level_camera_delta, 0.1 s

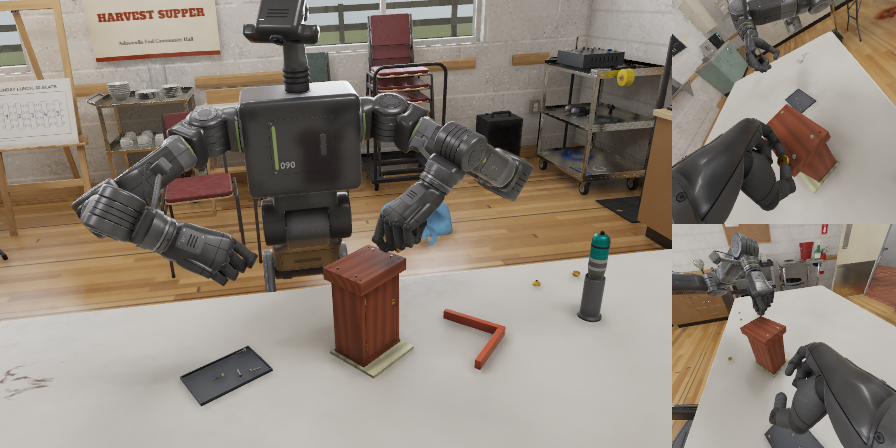R -199 423 822, 24 76 60, 92 0 -38, 15, tips 17 26 106, 17 69 107, 6 43 74, -10 40 66, -22 39 59. L 94 445 886, -6 99 9, 89 1 46, 5, tips 17 -33 106, 18 -61 108, 6 -45 63, -11 -43 56, -22 -42 51. Base. Camera 654, -2 40 92, 100 5 0

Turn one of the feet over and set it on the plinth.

R501500500500500500501t500500500m500500500r500500500l500500499 L500505500500500500495t501494497i501504498m500500500r500500500l500500500 B500500500
